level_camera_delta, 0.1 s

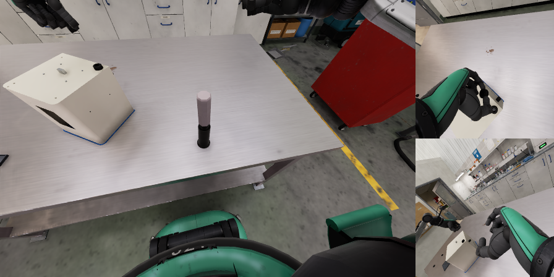R 64 87 420, -94 26 -21, -24 -8 97, 20, tips 17 22 107, 17 71 108, 7 44 74, -10 40 66, -21 39 59. L -342 180 439, 39 92 -8, 70 -35 -62, 10, tips 18 -29 106, 18 -62 108, 7 -45 65, -10 -42 58, -21 -41 53. Base. Camera 443, 4 85 53, 100 -5 0

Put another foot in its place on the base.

R505498501t500500500i500500500m500500500r500500500l501500500 L453522505506508523496t500498499i500503498m500500500r500500500l501501501 B500500500
